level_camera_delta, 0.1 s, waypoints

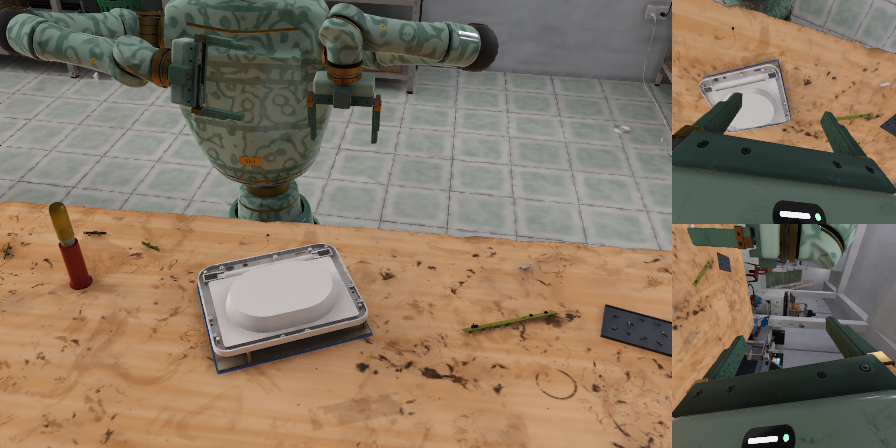R -169 462 1025, 96 6 -29, 13 -96 24, 110. L 16 604 1096, 0 100 0, 99 0 -12, 110. Base. Camera 937, 0 60 80, 100 0 0

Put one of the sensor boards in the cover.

R443532427577553473500 L500499500 B500500500
